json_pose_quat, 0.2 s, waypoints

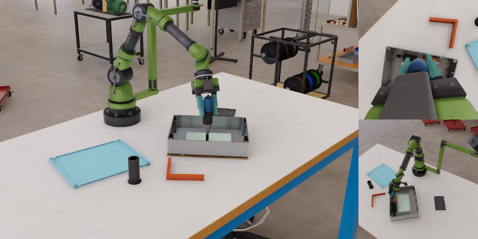R 500 21 177, 41 -24 -88, -50 -87 0, 42. Camera 1523 -1155 803, -65 65 -39, 71 71 0
{"arm": {"position": [0.500, 0.021, 0.177], "rotation": [0.063, 0.937, -0.249, 0.236], "gripper": 0.042}}

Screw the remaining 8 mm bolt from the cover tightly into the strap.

{"arm": {"position": [0.499, 0.022, 0.173], "rotation": [0.063, 0.938, -0.250, 0.233], "gripper": 0.001}}
